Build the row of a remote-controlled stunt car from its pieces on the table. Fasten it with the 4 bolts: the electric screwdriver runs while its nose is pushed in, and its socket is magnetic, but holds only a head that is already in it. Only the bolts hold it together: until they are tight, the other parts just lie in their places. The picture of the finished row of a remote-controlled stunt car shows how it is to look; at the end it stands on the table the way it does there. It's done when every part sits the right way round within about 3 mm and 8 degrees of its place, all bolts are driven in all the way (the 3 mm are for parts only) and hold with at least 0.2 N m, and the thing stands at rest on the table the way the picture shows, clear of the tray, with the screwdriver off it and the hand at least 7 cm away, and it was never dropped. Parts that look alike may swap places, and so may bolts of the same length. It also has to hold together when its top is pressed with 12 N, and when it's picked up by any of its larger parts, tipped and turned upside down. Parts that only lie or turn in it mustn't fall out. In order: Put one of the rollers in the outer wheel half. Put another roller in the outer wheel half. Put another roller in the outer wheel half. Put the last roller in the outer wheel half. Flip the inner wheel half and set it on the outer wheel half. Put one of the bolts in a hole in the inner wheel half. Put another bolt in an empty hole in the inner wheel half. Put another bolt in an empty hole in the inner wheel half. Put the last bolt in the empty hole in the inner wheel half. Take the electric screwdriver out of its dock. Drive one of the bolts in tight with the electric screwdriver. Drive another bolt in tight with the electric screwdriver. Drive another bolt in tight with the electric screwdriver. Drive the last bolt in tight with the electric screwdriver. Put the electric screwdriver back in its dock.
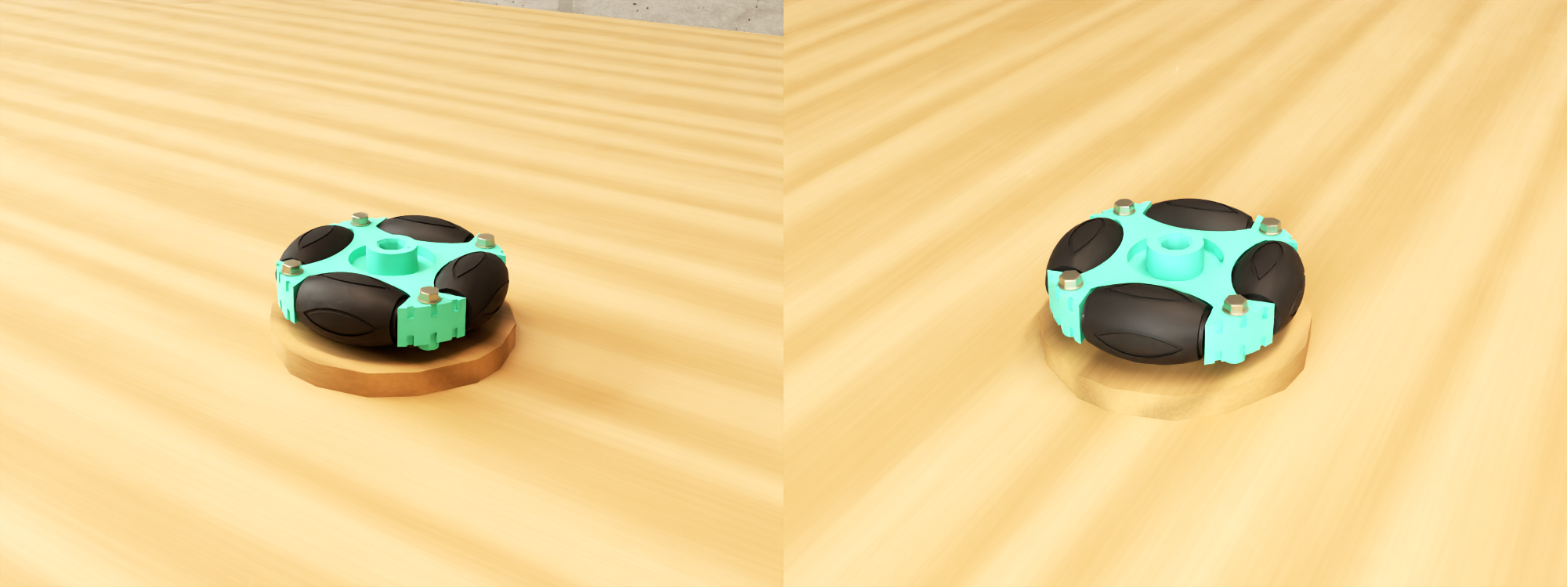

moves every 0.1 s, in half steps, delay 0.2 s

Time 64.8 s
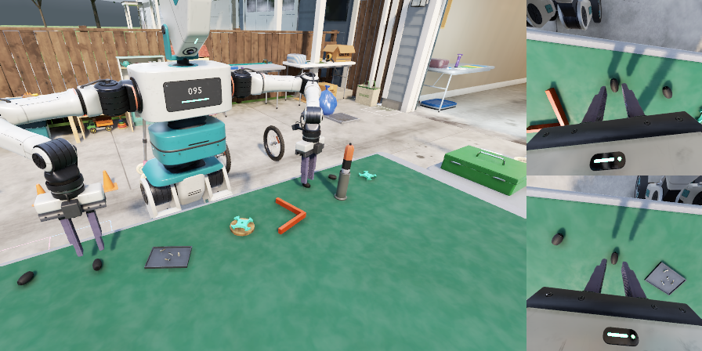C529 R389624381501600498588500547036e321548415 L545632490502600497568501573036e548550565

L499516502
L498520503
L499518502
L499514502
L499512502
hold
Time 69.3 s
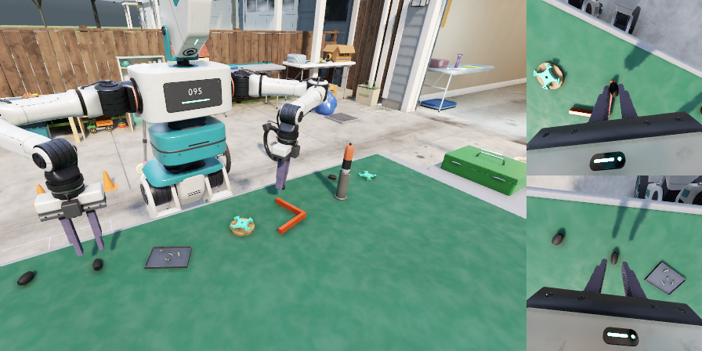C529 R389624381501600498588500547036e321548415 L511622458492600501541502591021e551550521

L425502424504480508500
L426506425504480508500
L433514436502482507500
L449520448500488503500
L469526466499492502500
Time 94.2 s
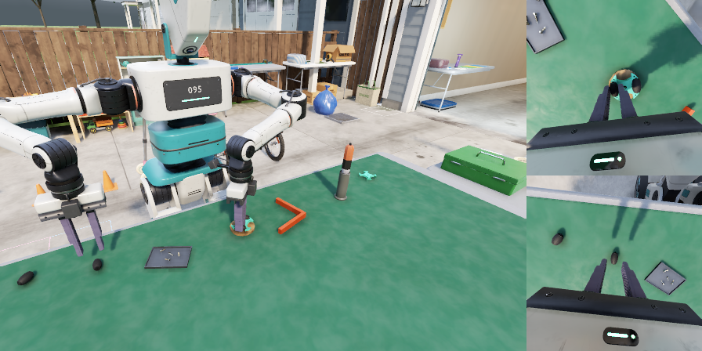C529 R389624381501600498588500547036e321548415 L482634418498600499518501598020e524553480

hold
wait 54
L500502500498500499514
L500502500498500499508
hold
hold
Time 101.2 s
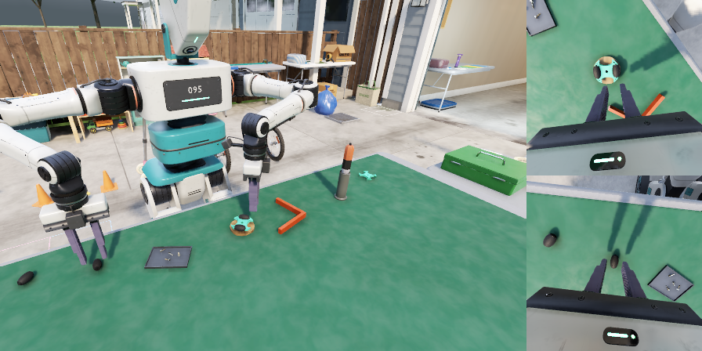C529 R389631381501600499588500547036e322549414 L495620430500600499508501600028e535546490

L571488575502468501500
L571488578503468500519
L571488575503468500500
L572488571503468500511e521488590
Re502500497 L575488570503468500500
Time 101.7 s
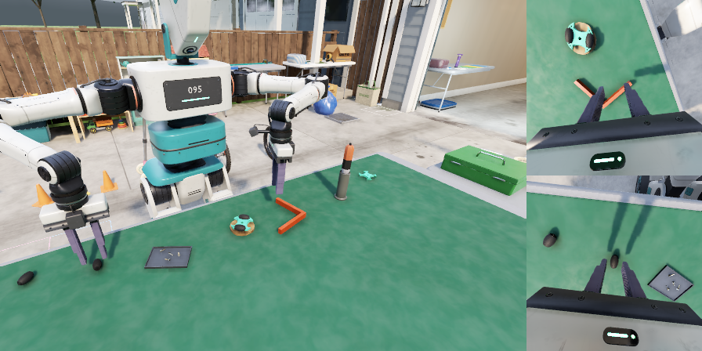C529 R389631381501600498588500547036e322549414 L516616453500600499475501597047e550544520

Re504492495 L573486572503468500510
Re504486495 L573486572503468500500
L575490570503468500511
L577492570501468498500
L580490570501468498511
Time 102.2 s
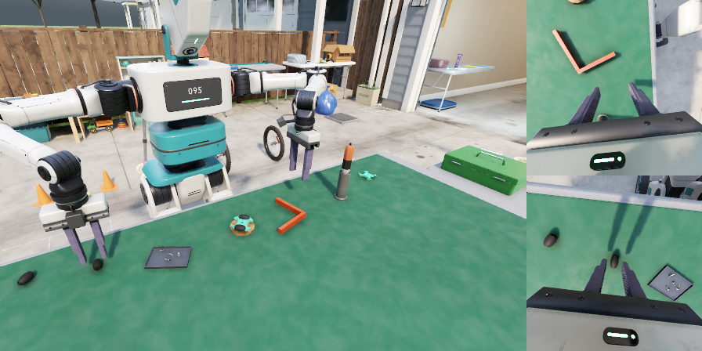C529 R389631380501600498588500547036e322549415 L534612471500600500449500586078e553542541

L581488568501468498500
L583492566503468500500
L581496565503468500500
L582500561501468498500
L585504553501468498500
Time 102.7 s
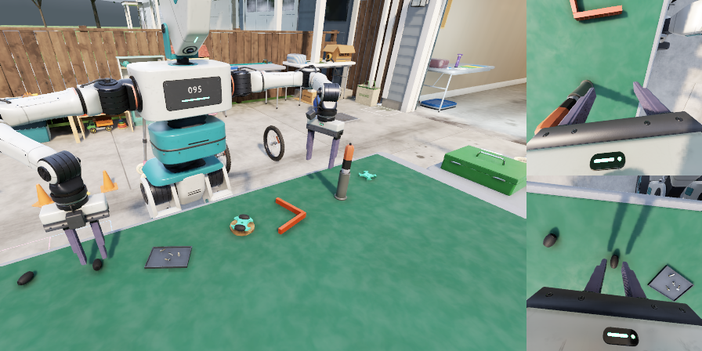C529 R389631381501600498588500547036e322549414 L559610492499600501423499564090e548544565

L589510549501468498505
L593516544501468498500
L593520539501468498500
L596526536501470498500
L598532533500470497497
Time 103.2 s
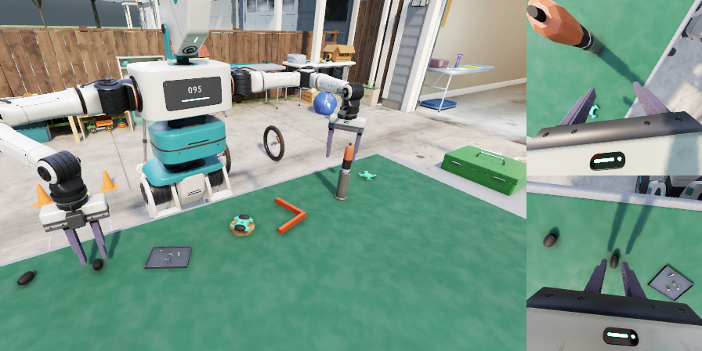C529 R389631381501600498588500547036e322549414 L581613504499600501408499540094e547545570

L596534529500472497500
L590534524501476498500e515500451
L579530518501482498507
L566526516501488496500
L550520511
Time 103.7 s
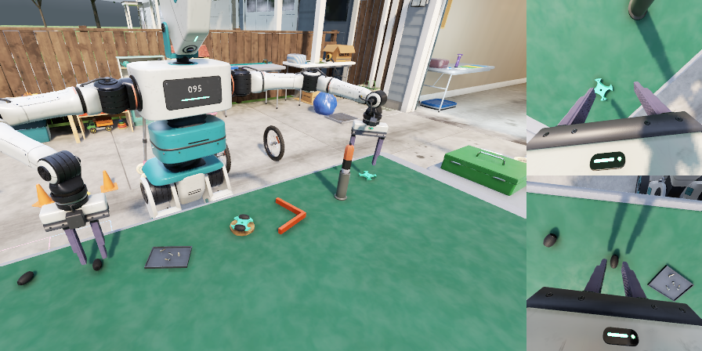C529 R389631380501600498588500547036e322548414 L609622513498600501401498514092e551546557

L535512507
L519506502
hold
hold
L498500499
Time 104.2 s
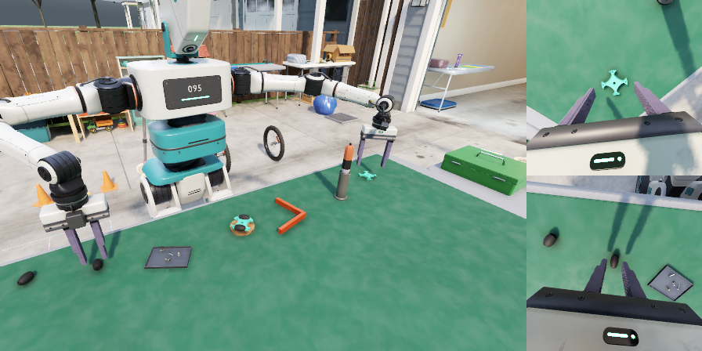C529 R389631381501600498588500547036e322548414 L617625515500600501401499511092e552548550

hold
L500500500
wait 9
R500504500
R500514500
R500520500
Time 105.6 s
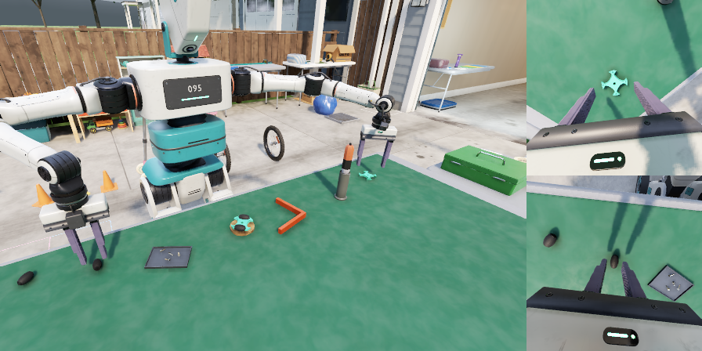C529 R389631381501600498588500547036e322548414 L617625515500600501401500511092e552548551

R500518500
R502516501
R502512501
R500508500
hold
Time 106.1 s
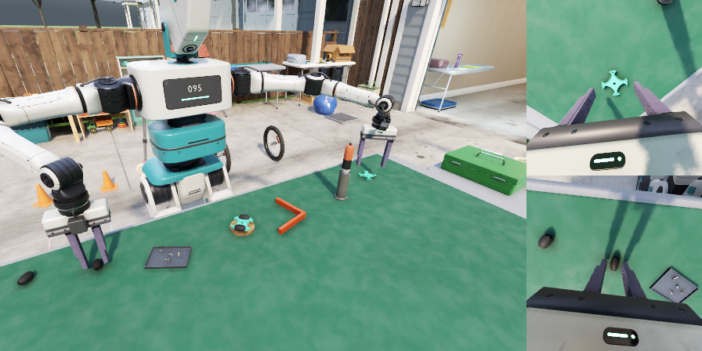C529 R389636381501600498588500547036e323548414 L617625515500600501401500512092e552548551

R500502500
R500500500500500500495
hold
hold
R500500500500500500495
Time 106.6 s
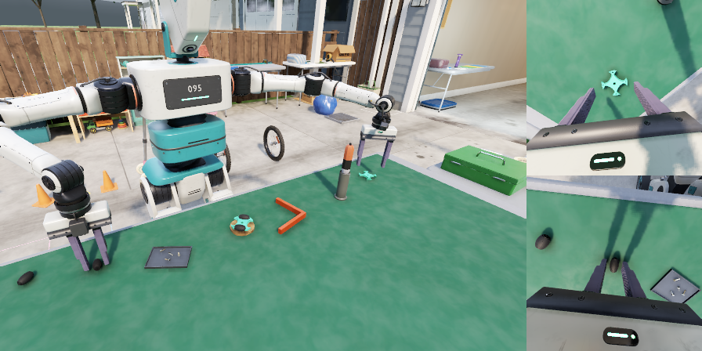C529 R389637381501600499588500547036e323549413 L617625515500600501401500512092e552548551

hold
R500500500500500500495
hold
R500500500500500500495
hold
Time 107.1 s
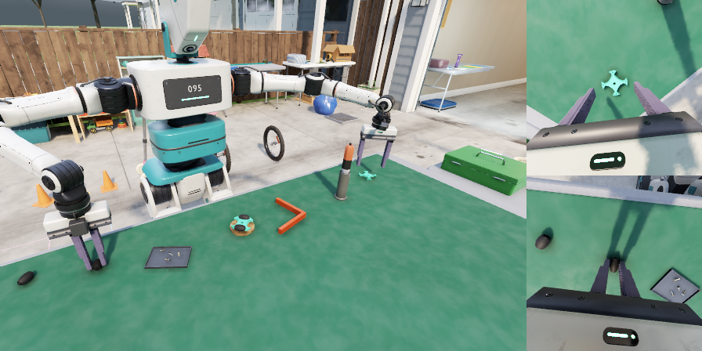C529 R389637381501600499588500547022e323549413 L617625515500600501401500511092e552548551

R500500500500500500495
hold
R500500500500500500495
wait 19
R501484498
R503462500
R521450512502506501500
R549446528504510501500
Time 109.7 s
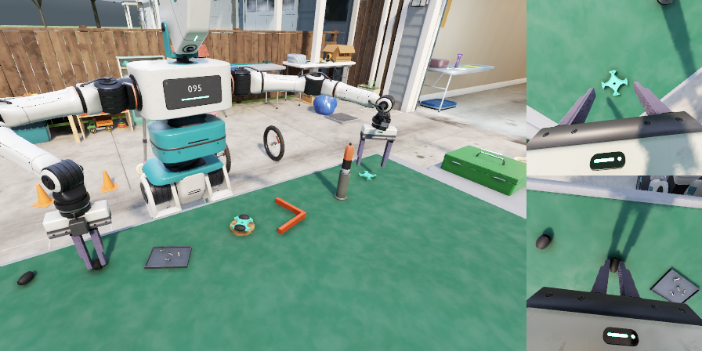C529 R389635380501600498588500547020e323548414 L617625515500600501401500511092e552548551

R575456540504516501500
R589470549507520501500
R593484549508522499500
R594492548508522499500e574506454
R593496549506522499500 Le501500498
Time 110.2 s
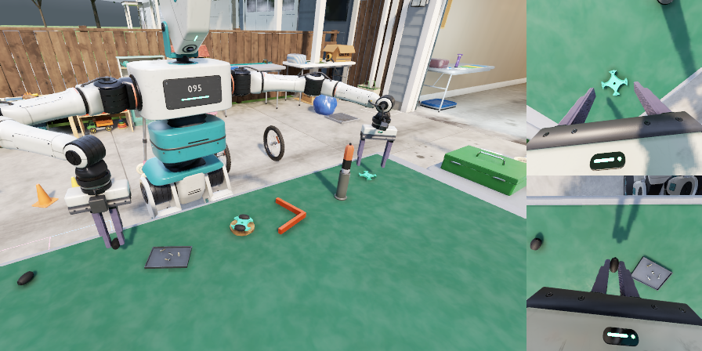C529 R404623389500600501593499536020e331549406 L617625515500600501401500511092e552548551

R595500551506522499500e583508461
R595498551508522499500
R596492549508522499500
R595498551507522501500
R596498549506522499500e596506483
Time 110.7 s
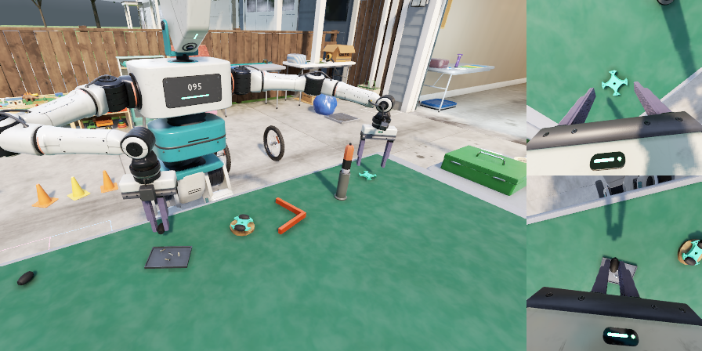C529 R430622402501600508599498516020e355551395 L617625515500600501401500511092e552547551

R594498548506522499500
R593498547507522501500
R594504548507522501500
R592512548507520501500
R579518541504516501500
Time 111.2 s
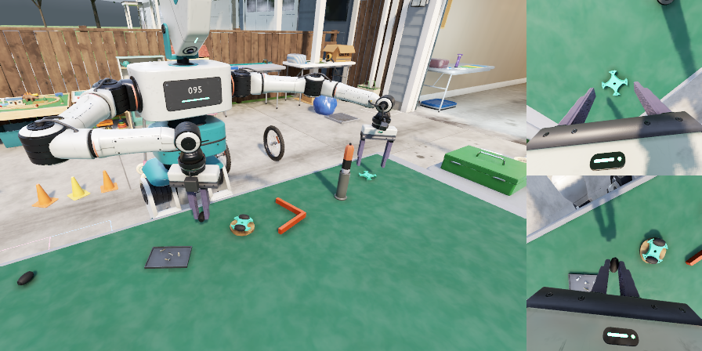C529 R457621416501599514600499494020e382554391 L617625515500600501401500512092e552549551

R561522529503510500500
R539526518501506498500
R519528507
R506526502
R502520501
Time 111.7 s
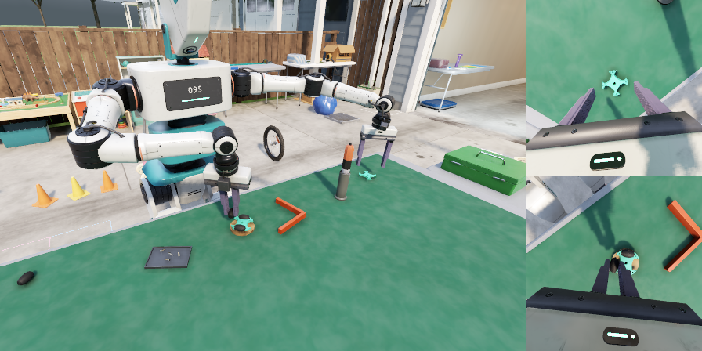C529 R476626426502598518598501481020e402558395 L617625515500600501401500511092e552549551

R500512500
hold
hold
hold
hold
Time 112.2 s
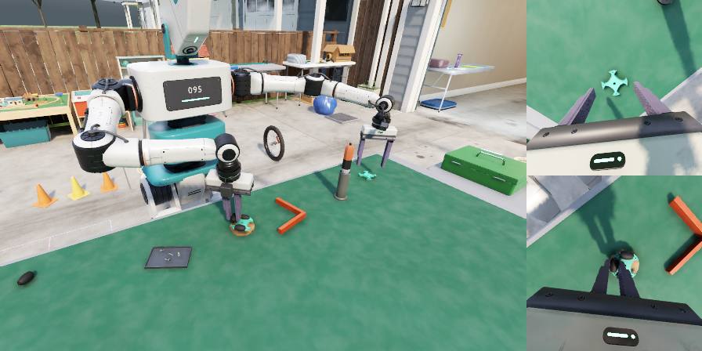C529 R476631426503598518598501481020e402560396 L617625515500600501401500512092e552549551

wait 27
R501504498
R501506498
R500506500
R500504500
R500506500
R501506498498500499500
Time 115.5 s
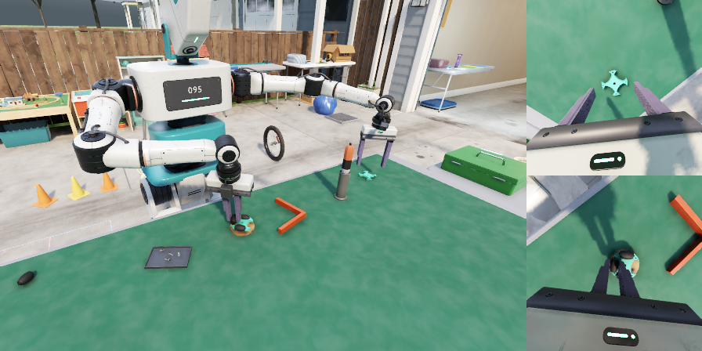C529 R477632426503598518598501481020e402561396 L617625515500600501401500511092e552549551

R501504498496500499500
R501502498492500501500
R501502498488500503500
R500502500485500503500
R500504500483500502500
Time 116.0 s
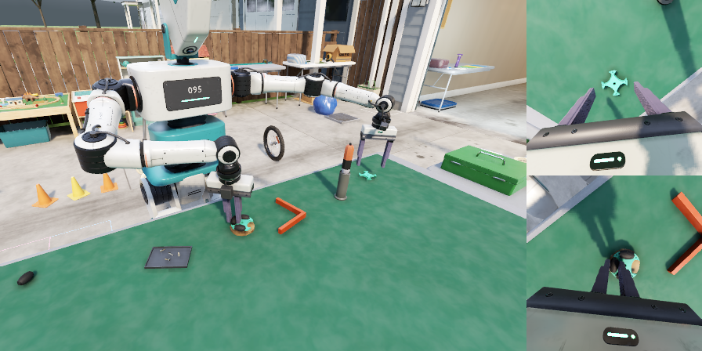C529 R477633425503599514598500481020e403561396 L617625515500600501401500511092e552549551

R500504500486500502500
R500502500490500503500
hold
R499500502
R499502502500500500500
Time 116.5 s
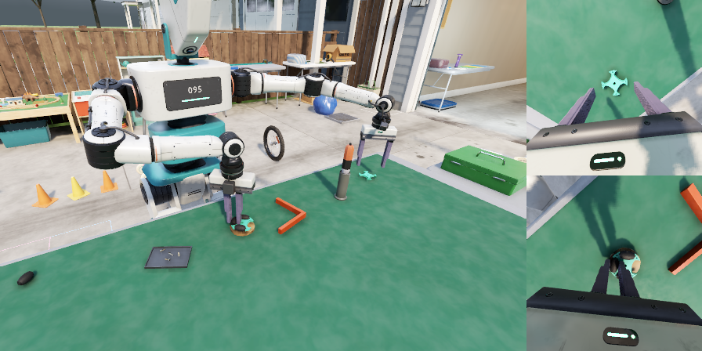C529 R477634425500600501598500481020e407559398 L617625515500600501401500511092e552549551

hold
R500500500
hold
hold
hold
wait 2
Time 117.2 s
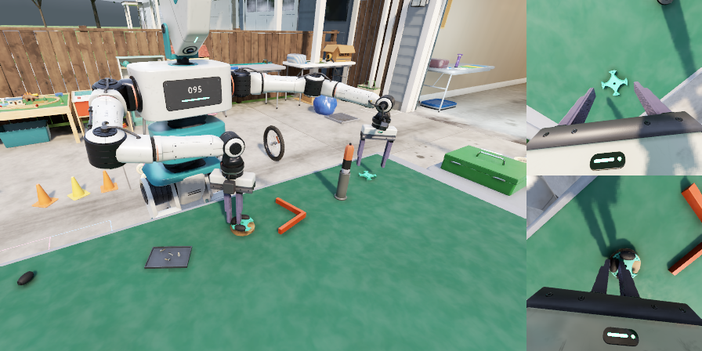C529 R477634426500600501598500481020e408559398 L617625515500600501401500511092e552549551

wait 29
R500500500500500500514
R500500500500500500508
hold
hold
R500496500
R499480502
R491462498
R468456486
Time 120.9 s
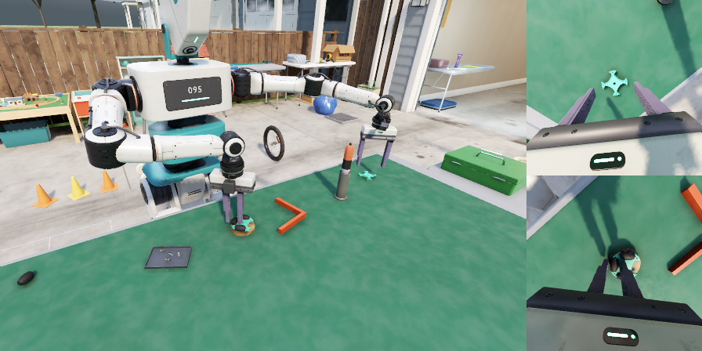C529 R477632426500600501598500481028e408558397 L617625515500600501401500511092e552549551

R439458471
R420472463
R412484460
R408494459
R405500459502500501505
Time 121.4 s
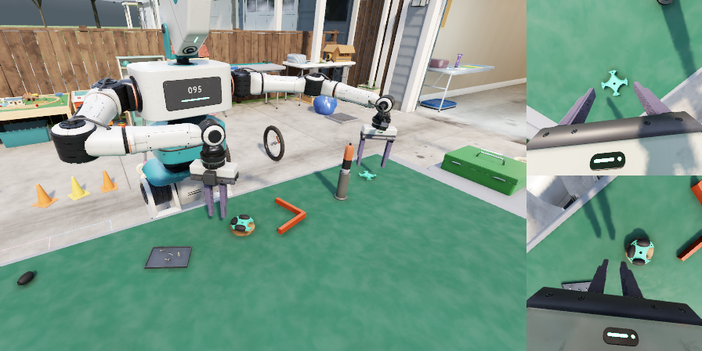C529 R462623419500600500598500481028e395553393 L617625515500600501401500512092e552549551

R406502458
R406502455500500503503
R406502458
R407502461502498501500
R408502462
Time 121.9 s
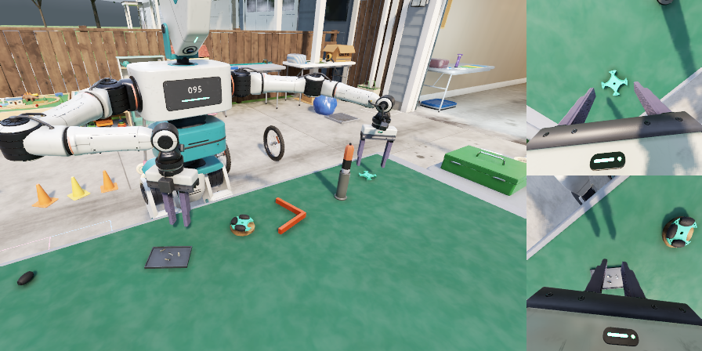C529 R436623407500600501598500481033e365552392 L617625515500600501401500511092e552549551

R409502460
R411500459500500503503
R409500457502500501505
R408502459
R408504459
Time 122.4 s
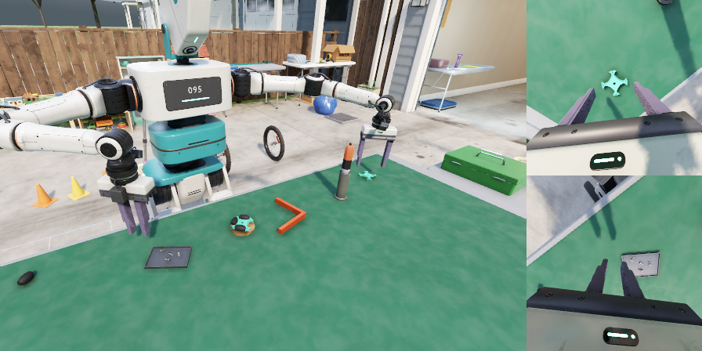C529 R408623395501600503598500482031e334550405 L617625515500600501401500511092e552549551

R409504460
R409502460
R408502459
R406504458502498501500
R409504457
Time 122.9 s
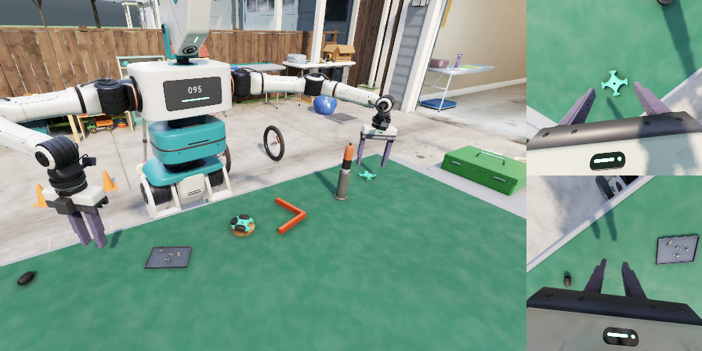C529 R385624385501600503598500482036e320547417 L617625515500600501401500511092e552549551

R411502459
R409506460e480500530
R413512463
R427516466
R447518474
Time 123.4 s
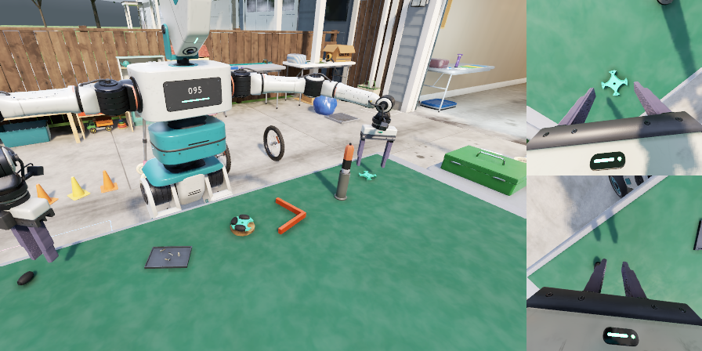C529 R358626373501600504599500483036e311545428 L617625515500600501401500512092e552550551

R469522484
R488524493
R498516499
hold
R500500500
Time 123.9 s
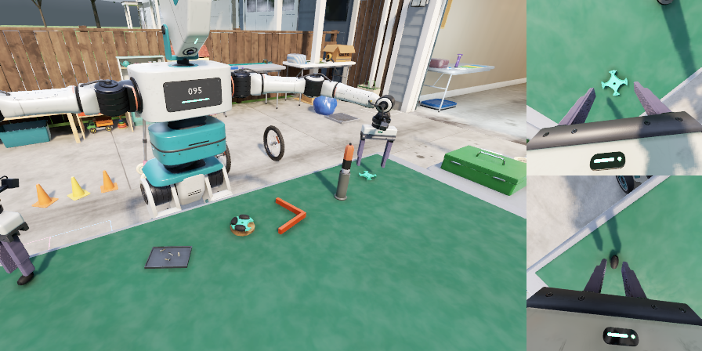C529 R350631369501600504599500483036e311545429 L617625515500600501401500511092e552549551

hold
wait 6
R500508500
R500518500
R501522498
R501518498
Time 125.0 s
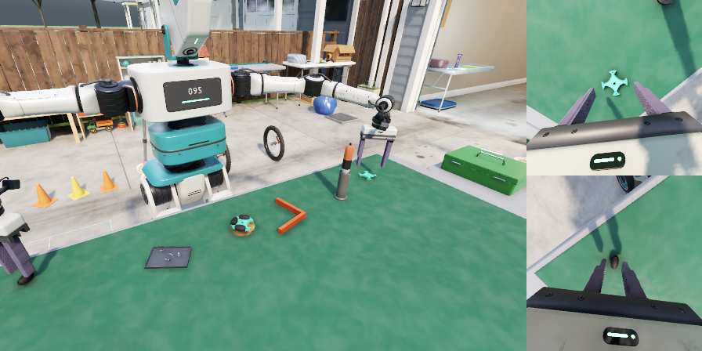C529 R350632369500600504599500483036e311545428 L617625515500600501401500512092e552549551

R500514500
R500510500
hold
hold
R500500500500500500495
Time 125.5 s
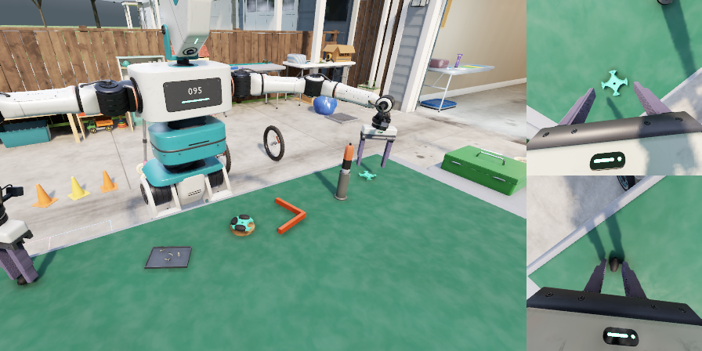C529 R350636369500600504599500483036e312546427 L617625515500600501401500512092e552549551

hold
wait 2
R500500500500500500495
hold
R500500500500500500495
hold
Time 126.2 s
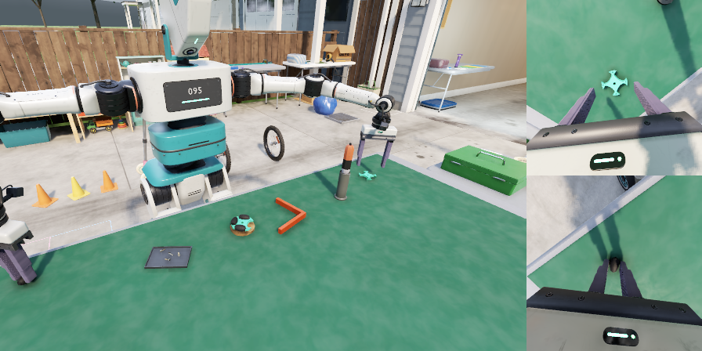C529 R350636369500600504599500483026e312546427 L617625515500600501401500511092e552549551

R500500500500500500495
hold
R500500500500500500495
hold
R500500500500500500504
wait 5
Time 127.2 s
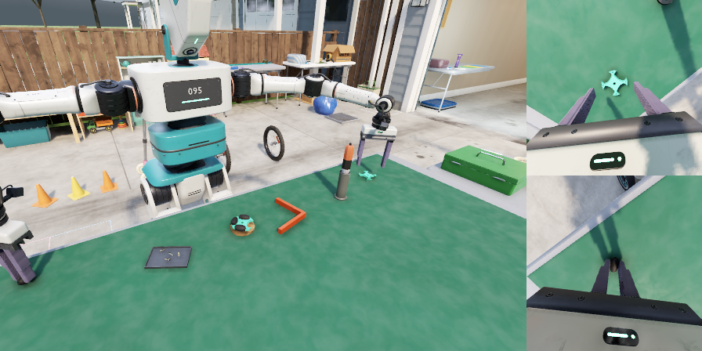C529 R350636369500600504599500483020e312546427 L617625515500600501401500511092e552549551

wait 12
R500490500
R500470500
R514454505
R541446516
R566452526
R584470529503500500500
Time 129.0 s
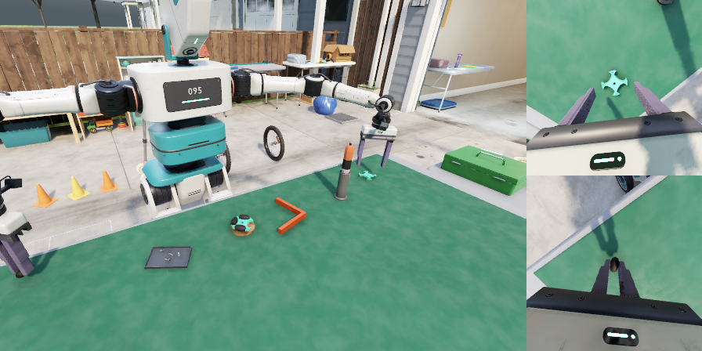C529 R352629370500600503599500483020e311545428 L617625515500600501401500512092e552549551

R592486531506500499500
R596492533
R597494537504500498500
R596496539504500498500e537504455
R595498541504500498500
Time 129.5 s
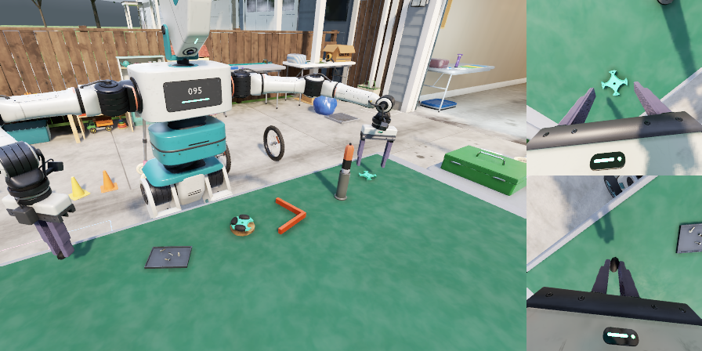C529 R379622379500600506599501483020e318548419 L617625515500600502401500512092e552549551

R595500541504500498500e550502452
R595500541 Le500504500
R595500541504500498500e562504449
R596498539
R599492536
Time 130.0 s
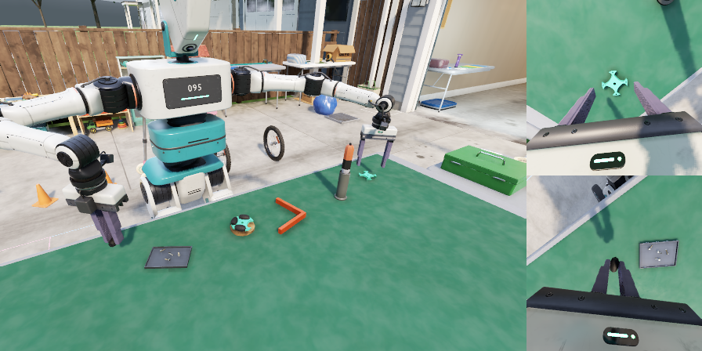C529 R406623391500600509599501483020e333550405 L617626515500600502401500512092e552549551

R597498537504500498500
R598500533e584504464
R597500535504500498500
R596496536504500498500
R596496539
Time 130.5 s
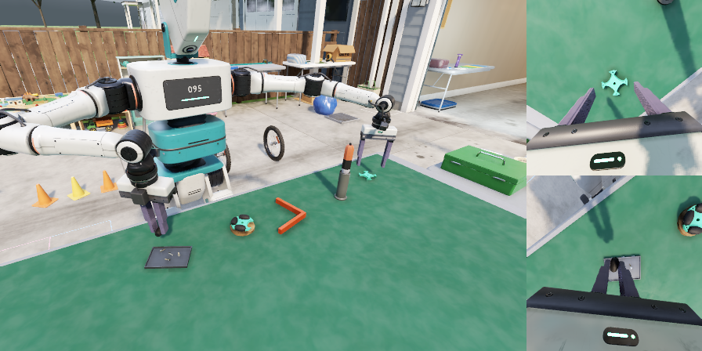C529 R433622400501599512599501483020e357551394 L617625515500600501401500511092e552549551

R596496539502500497500
R597498537502500497500e593500494
R596500536504500498500 Le501500498
R593500537
R592502538502502497500
